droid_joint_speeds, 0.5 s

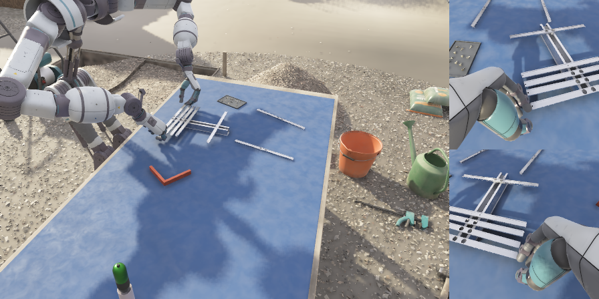R joints 68 70 -77 123 59 -46 70, 505 -204 41, -33 45 -83, 93 0 -37, 12, tips 21 42 153, 33 74 155, 9 74 154. L joints 100 62 -114 125 49 -39 92, 504 143 42, -33 -45 -83, -93 -1 37, 12, tips 21 -42 153, 34 -74 155, 9 -74 154. Torso joints 485. Base. Camera 1241 -1423 968, -24 77 -59, 95 31 2

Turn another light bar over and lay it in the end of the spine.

[0.00, 0.01, 0.00, 0.00, 0.02, 0.01, -0.02, 0.90, 0.000, 0.000, 0.000, 0.002, 0.002, 0.001, 0.000, 0.000, 0.000, 0.01, 0.02, 0.00, 0.00, 0.02, 0.01, -0.03, 0.89, 0.000, 0.000, 0.000, 0.000, 0.000, 0.000, 0.000, 0.000, 0.000, 0.000, 0.000, 0.000, 0.000]
